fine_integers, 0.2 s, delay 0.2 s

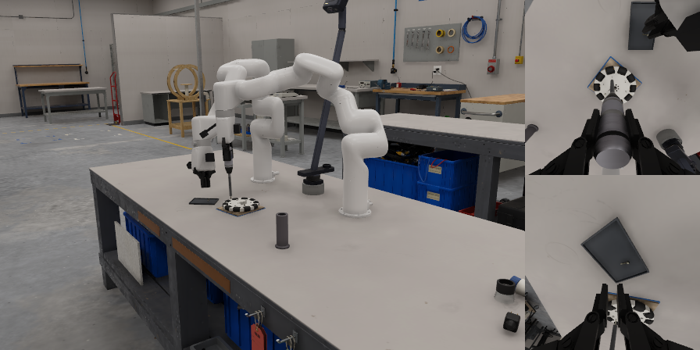R 462 -164 851, 10 27 -96, -96 -22 -16, 12. L 429 -10 993, -3 1 -100, -67 -74 2, 34. Camera 1298 1582 1344, -53 -82 -24, -84 55 -2
46158,-16370,85119,-22527,17649,1346,1200,42934,-1002,99322,29256,-11228,-538,3373

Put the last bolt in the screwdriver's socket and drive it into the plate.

45714,-16277,84192,-19446,20889,1298,1200,42940,-1010,99416,29255,-11225,-539,48
